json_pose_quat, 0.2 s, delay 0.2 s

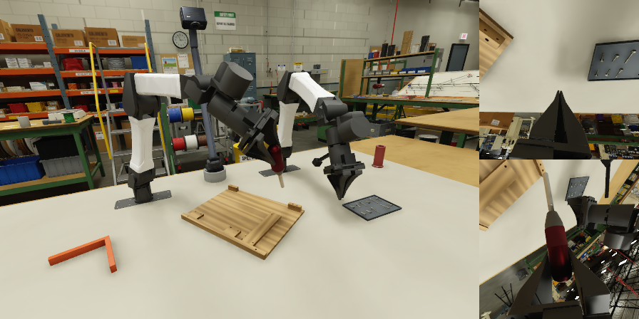R 441 46 985, 46 66 -59, -34 75 57, 35. L 467 252 834, 45 -10 -89, 31 95 4, 1. Camera 891 -222 1161, -88 34 -33, 38 93 -5
{"right": {"position": [0.441, 0.046, 0.985], "rotation": [0.288, -0.077, 0.889, 0.346], "gripper": 0.035}, "left": {"position": [0.467, 0.252, 0.834], "rotation": [0.236, 0.157, 0.959, -0.016], "gripper": 0.001}}

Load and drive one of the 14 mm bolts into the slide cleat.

{"right": {"position": [0.453, 0.050, 0.975], "rotation": [0.270, -0.041, 0.893, 0.357], "gripper": 0.025}, "left": {"position": [0.408, 0.182, 0.839], "rotation": [0.364, 0.256, 0.893, -0.060], "gripper": 0.000}}
